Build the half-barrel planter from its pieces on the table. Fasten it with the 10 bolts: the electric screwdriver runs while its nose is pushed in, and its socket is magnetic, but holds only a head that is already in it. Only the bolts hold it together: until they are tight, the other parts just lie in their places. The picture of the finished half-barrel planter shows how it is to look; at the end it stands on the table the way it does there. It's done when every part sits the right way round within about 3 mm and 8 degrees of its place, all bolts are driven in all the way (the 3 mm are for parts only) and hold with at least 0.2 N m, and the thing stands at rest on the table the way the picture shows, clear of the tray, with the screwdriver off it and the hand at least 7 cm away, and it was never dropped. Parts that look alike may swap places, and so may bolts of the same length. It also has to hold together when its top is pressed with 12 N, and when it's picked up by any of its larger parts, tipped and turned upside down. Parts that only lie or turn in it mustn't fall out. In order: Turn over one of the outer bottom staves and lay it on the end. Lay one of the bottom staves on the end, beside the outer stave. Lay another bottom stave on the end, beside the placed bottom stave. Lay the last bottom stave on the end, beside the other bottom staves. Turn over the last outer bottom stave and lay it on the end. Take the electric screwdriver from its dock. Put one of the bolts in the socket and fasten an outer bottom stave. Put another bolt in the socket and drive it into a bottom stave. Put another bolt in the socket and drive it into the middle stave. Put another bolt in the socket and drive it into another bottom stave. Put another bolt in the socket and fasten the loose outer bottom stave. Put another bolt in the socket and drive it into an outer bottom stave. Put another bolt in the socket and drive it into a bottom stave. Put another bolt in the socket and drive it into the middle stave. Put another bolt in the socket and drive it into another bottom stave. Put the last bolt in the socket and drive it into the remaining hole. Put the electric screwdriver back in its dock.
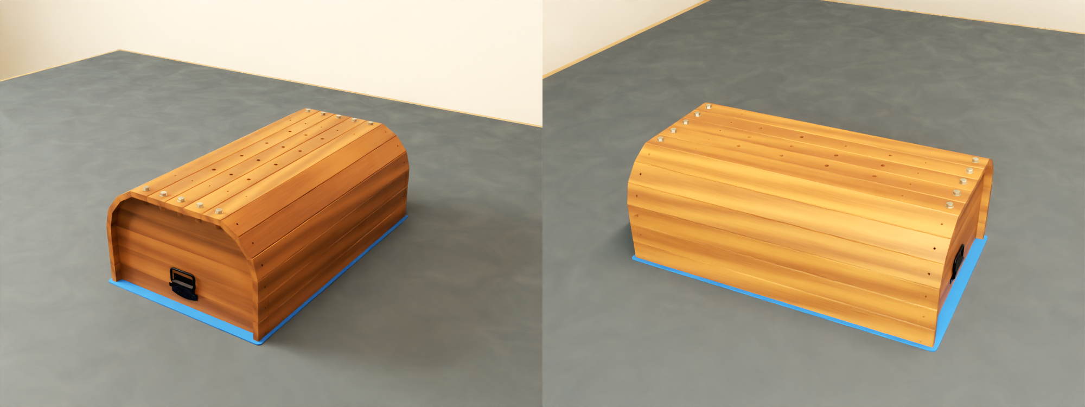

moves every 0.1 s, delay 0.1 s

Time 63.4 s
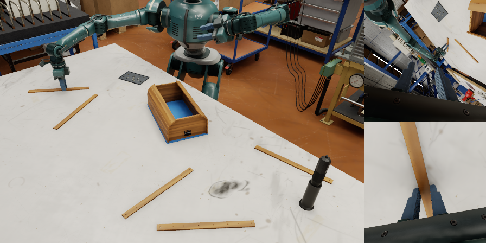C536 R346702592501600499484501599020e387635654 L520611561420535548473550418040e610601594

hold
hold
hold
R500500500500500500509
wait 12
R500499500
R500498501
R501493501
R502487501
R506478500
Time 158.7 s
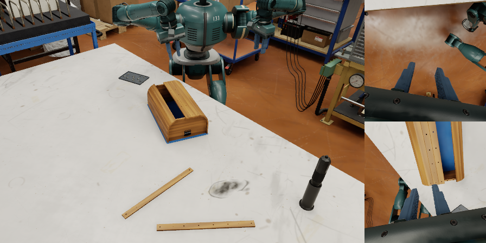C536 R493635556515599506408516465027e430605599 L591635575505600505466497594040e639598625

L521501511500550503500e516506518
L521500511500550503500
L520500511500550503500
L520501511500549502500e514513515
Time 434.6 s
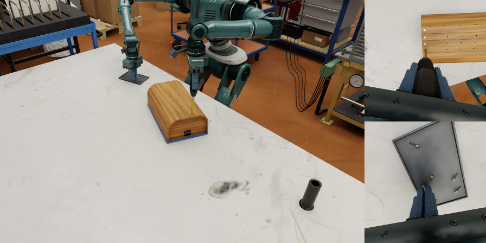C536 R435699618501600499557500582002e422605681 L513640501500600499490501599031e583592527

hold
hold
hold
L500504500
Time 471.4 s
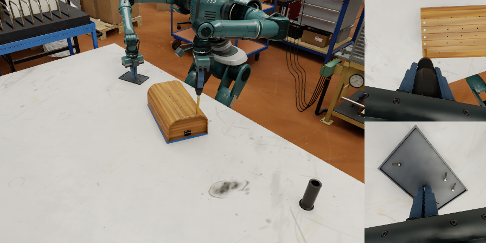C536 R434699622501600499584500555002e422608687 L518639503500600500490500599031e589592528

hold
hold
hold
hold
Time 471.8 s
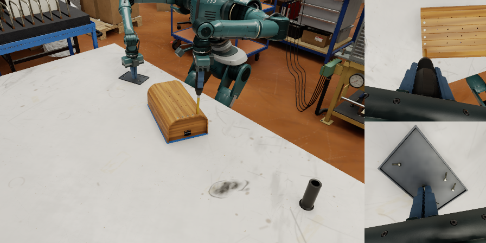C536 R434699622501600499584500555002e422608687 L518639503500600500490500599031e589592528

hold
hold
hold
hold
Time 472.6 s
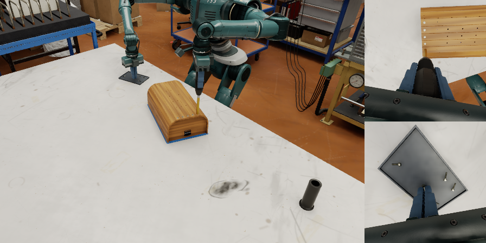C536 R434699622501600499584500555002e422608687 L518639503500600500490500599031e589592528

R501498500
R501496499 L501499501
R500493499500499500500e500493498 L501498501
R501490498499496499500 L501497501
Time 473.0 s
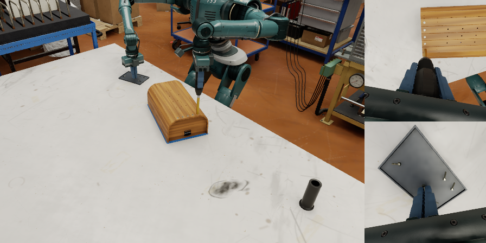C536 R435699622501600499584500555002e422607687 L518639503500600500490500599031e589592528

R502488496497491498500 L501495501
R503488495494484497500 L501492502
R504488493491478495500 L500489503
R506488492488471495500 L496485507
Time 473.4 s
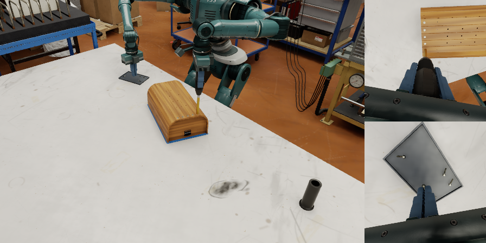C536 R435695621503600496578500562002e422605689 L518639503499600499490501599031e589591528

R506489490485464494500 L489484512
R507488488481460495500 L482482522499501500500
R507488487479459497500 L477482531499503500500
R507489487477461499500 L472484538500506501500
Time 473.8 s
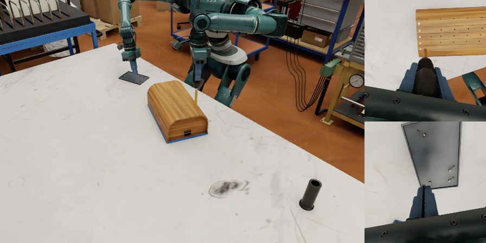C536 R437689617516597482544510589002e423606697 L516634507501600500490500599031e586589528

R506490487477463501500 L469487541501507501500e476488502
R507490487475464503500 L467490543500508500500
R508490487473464505500 L466491544500510500500
R507491487471465506500 L466493545500511500500
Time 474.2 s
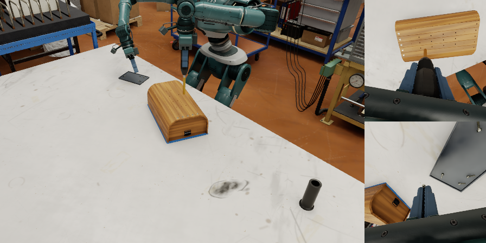C536 R440685611531588464492540591002e424611703 L504628523500600500498500600031e576584529

R508491487471468507500 L466495545500510500500
R508491487470470509500 L466497546500510500500e463490510
R507490487467470511500 L467497547501510501500
R507490487466472512500 L468497546500510501500
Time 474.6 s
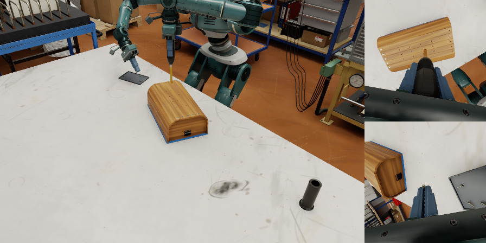C536 R443681606545574449450568554002e425618706 L489626541501600499513501599031e561581531

R508491487466475513500 L468496545500510500500
R508491486465478514500 L469497543500510500500
R508490486463479515500e507523498 L470498542500510500500
R508490486461481517500 L471500542500509500500
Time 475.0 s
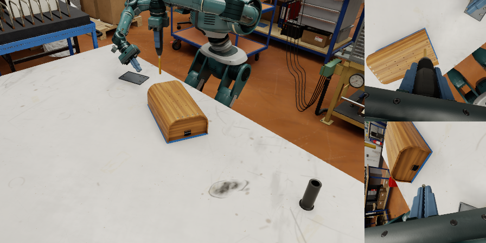C536 R446677601555555437427569496002e428627707 L476625561501600499528501596031e544578538

R508490487460483518500 L471503543500507500500
R508491488464486516500 L473505539500505501500
R508491489469490514500 L476505533500503501500
R508492489476493511500 L482504524
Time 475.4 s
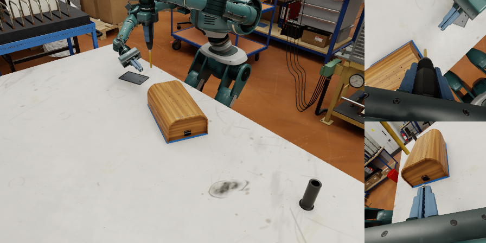C536 R450672595563529428423528443002e432638705 L462626580501600499539501592031e529578548

R508492490482496508500 L488503516
R507493491489497505500 L494501508
R506494493495499503500
R504496495 L500499500
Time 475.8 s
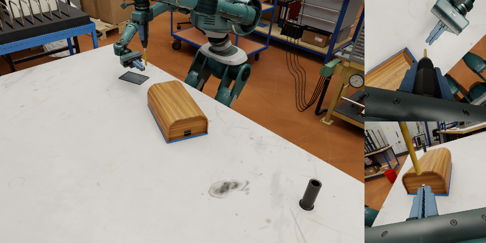C536 R452669591565517426425503434002e435645702 L457628588500600499540501591031e523579554

R503498496
R502499498
hold
hold
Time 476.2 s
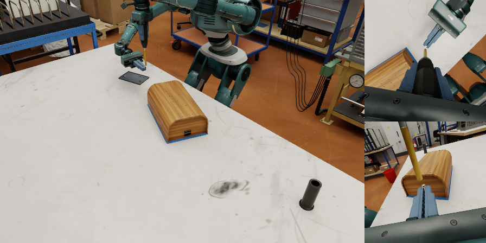C536 R454668589566517426425500433002e434645701 L456628588500600499540501592031e523579554

hold
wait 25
R502499499
R503498498
R505498497
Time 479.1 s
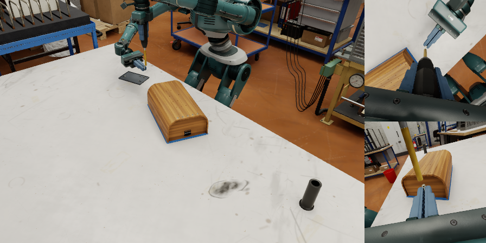C536 R455668588565517426425500434002e434645701 L456628588500600499540501592031e523579554

R505498498
R504497499
R502496499
R501496500
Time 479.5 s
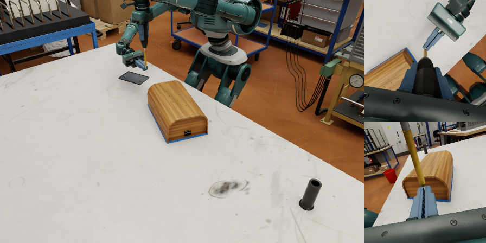C536 R456667588566517426425500433002e434645701 L456628588500600499540501592031e523579554

R500497500
R500498500
R500498500 L500499500500497500500
R500499500 L500499500501479500500e502494502
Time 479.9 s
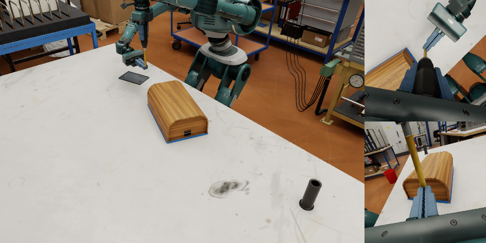C536 R457666588566517426425500433002e434644701 L456628588500600499540501592031e523579554

L500499500500459500500
L500500501500448500500
L500500501500446500500
L500500500500445500500
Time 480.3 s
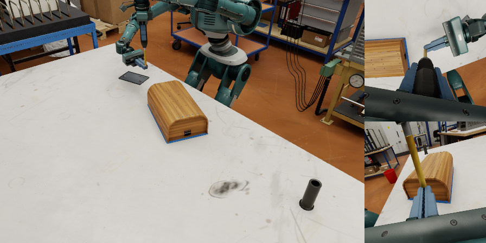C536 R456665588566517426425500433001e434644701 L456628588500600499483501599031e524576555

L500500500500451500500
L500500500500486500500
L500500500500524500500
L500500500500542500500
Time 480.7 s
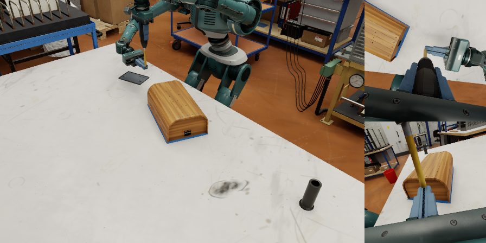C536 R456665588565517426425500434001e434644701 L456628588500600499440501580031e524574556

L500500500500541500500
L500500500500526500500
L500500500500510500500
hold
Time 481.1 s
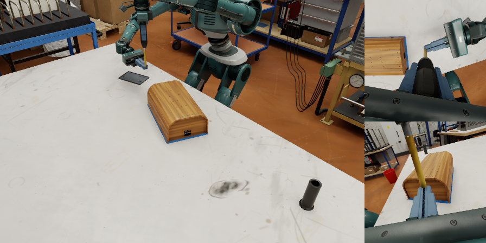C536 R456665588565517426425500434001e434644701 L456628588500600499489501599031e524577555

hold
hold
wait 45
R500500500499500500514
R500500500499500500511
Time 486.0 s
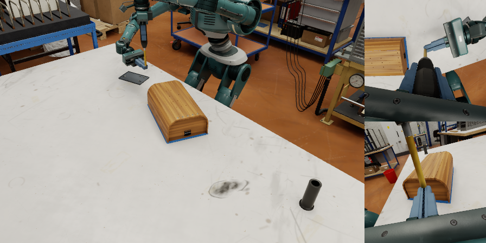C536 R456665588565517426425500434001e434644701 L456628588500600499489501599031e523577555

hold
hold
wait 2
R500501501
R497501503
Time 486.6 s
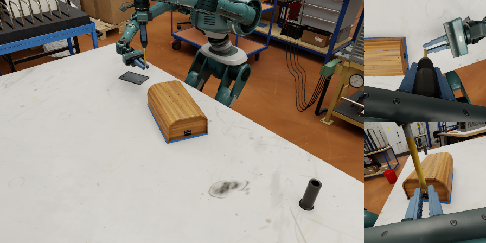C536 R456665587565516426425499434012e434645701 L456628588500600499489501599031e523577555

R494501506500500500505e498495504
R492501509 L503499496
R490501511501500500500 L506499490
R490501512504500499500 L513498480
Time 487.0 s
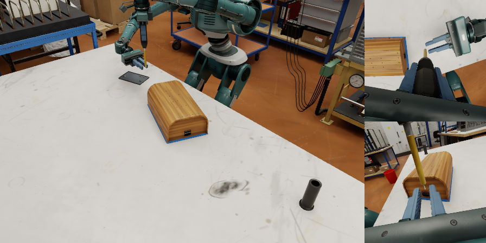C536 R454666590565517426425499434017e434643702 L457628587500600499489501599031e524577554

R489501513508501497500 L519498470
R491502512513503495500 L523500463e529499475
R492504511519505493500 L525503460
R493506511527509491500 L523507464
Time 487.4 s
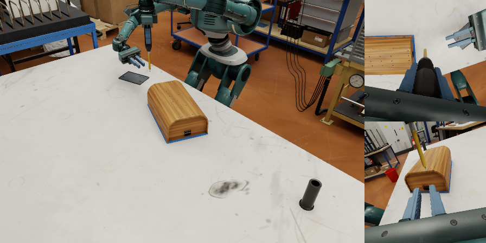C536 R450667595565522427424510436017e432639706 L464628576500600499489501599031e532577546

R493509513535512489500 L518512472500501500500
R493510514538515488500 L511513483
R493511514539518489500 L506512491500500500500
R494512514537520490500 L502509496
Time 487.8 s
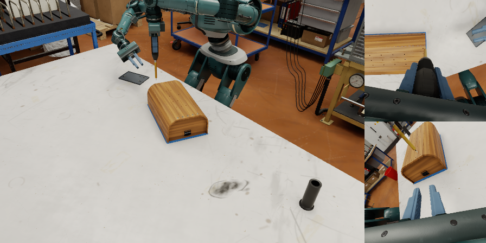C536 R447669599560542431420541456017e429628709 L471632565500600499490501599031e542580539

R494512513535522491500 L501506498
R496513513534525492500
R496514513534528493500
R496514512533531495500
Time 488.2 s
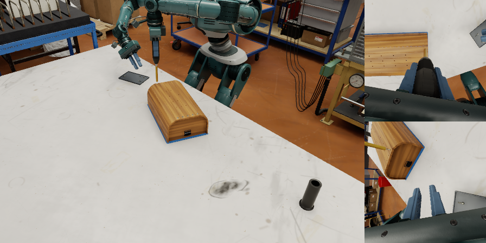C536 R445675605547569446424563515017e426619708 L472636563500600499490501599031e543581538

R496514511531532496500
R496514510529533498500
R496514510527533500500
R496514510525535503500e495489478
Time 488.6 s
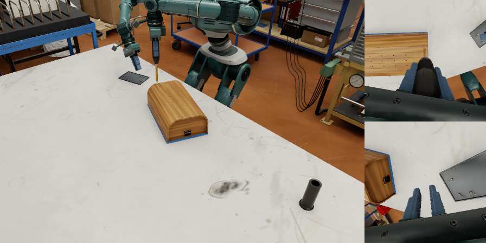C536 R444680609534586461444551565017e424613703 L472636563500600499490501599031e543581538

R496514510523537505500 Le500498501
R496514510521536506500e497494475
R497512508518533506500 Le500496500
R497515508514528506500e500504479 L500501501
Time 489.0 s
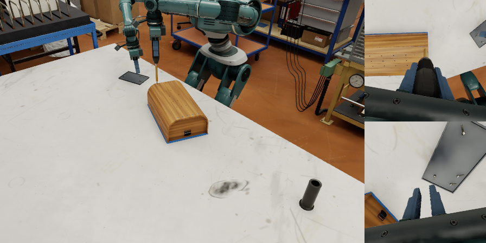C536 R442687614513598484491517598017e422608693 L472635563500600499490501599031e543581538

R498513505510522506500 L499498500
R500517505507515504500
R499515503504508503500
R499514501
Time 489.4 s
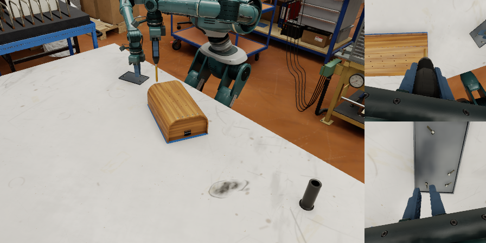C536 R441693617502600498523501597017e422610685 L472636563500600499490501599031e543580538

R500512500
R500509500500500500500
R500506500
hold
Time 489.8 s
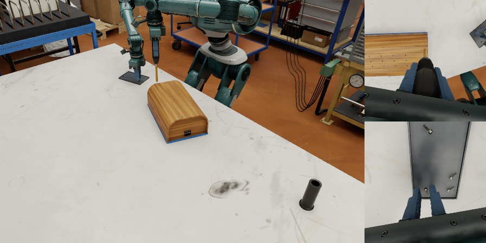C536 R441698617501600500525500597017e423613684 L472636563500600499490501599031e543580538

R501501500
hold
hold
hold
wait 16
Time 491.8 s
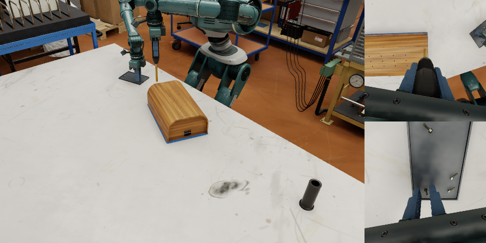C536 R441699617501600500525500597017e423613683 L472636563500600499490501599031e543580538

hold
hold
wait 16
L501500500
L501501500
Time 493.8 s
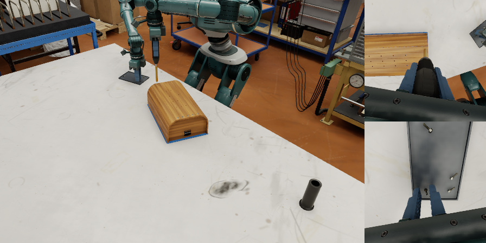C536 R441699617501600500525500597017e423613683 L472636563500600499490501599031e543580538

L501501500
L501501500
hold
hold
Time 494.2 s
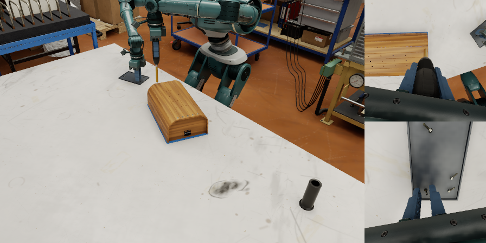C536 R441699617501600500525500597017e423613683 L472637563500600499490501599031e543581538

L500500501
hold
hold
hold
hold
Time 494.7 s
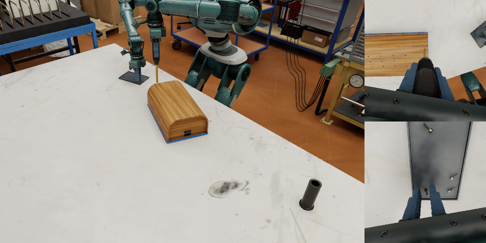C536 R441699617501600500525500597017e423613683 L472637563500600499490501599031e543581538

hold
L500498500501500500500
hold
hold
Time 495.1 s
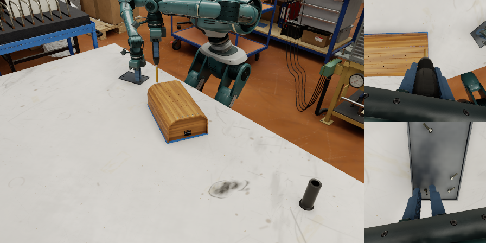C536 R441699617501600500525500597017e423613683 L472637563500600499490501599031e543581538

hold
L500500500
L500501500
L499502500
L499502500
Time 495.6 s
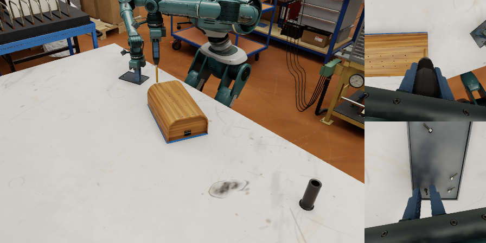C536 R441699617501600500525500597017e423613683 L472637563500600500490500599031e543581538

L500502500
L500501500
L499501500
hold
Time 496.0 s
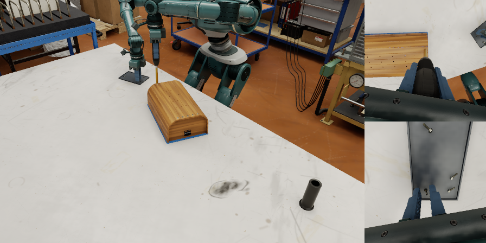C536 R441699617501600500525500597017e423613683 L472638563500600500490500599031e543582537

hold
hold
hold
hold
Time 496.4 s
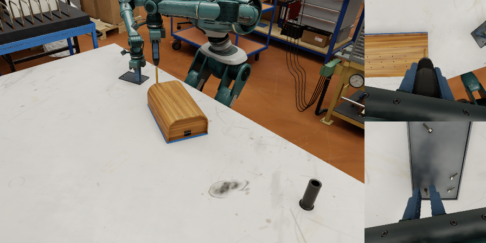C536 R441699617501600500525500597017e423613683 L472638563500600500490500599031e542582538

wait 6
L500499500
L500498500
hold
hold
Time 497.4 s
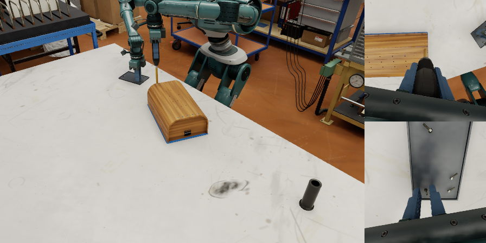C536 R441699617501600500525500597017e423613683 L472638563500600500490500599031e543582538

L499500500
L499501500
hold
L500501500500500501500
hold
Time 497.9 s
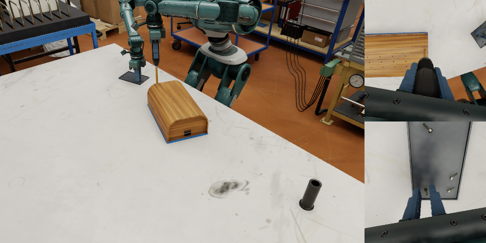C536 R441699617501600500525500597017e423613683 L472638562500600500490500599031e542582538

hold
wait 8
L499502500
L499503500
L500504500
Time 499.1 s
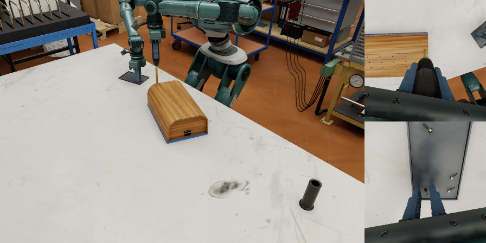C536 R441699617501600500525500597017e423613683 L472638562500600500490500599031e543582537

L500505500
hold
hold
hold
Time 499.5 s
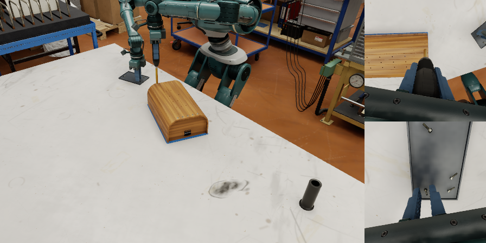C536 R441699617501600500525500597017e423613683 L472639563500600500490500599031e543582537

hold
hold
hold
L500501500
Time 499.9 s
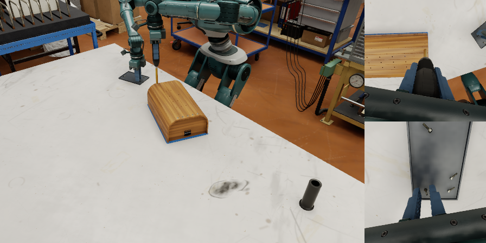C536 R441699617501600500525500597017e423613683 L472639563500600500490500599031e543582537

L500499500
L500499500
hold
hold
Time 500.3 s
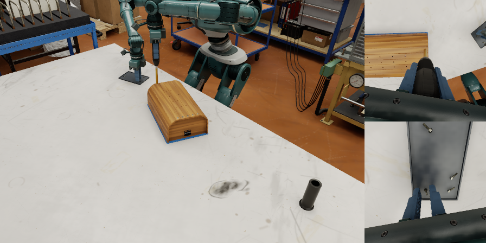C536 R441699617501600500525500597017e423613683 L472638562500600500490500599031e543582537

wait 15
R500500500500500500496
R500501500500501500500 L500502500
R500502500500502500496 L500503500
R501503500500502500497 L500505500
R501504500 L499505500
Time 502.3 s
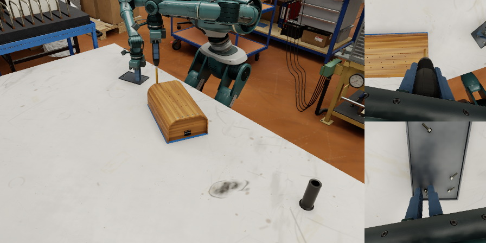C536 R441699617501600500527500596012e423613683 L472639562500600500490500599031e543582537

R500505500500501500500
R500505500 L500504500
R500504500 L500504500
L500504500
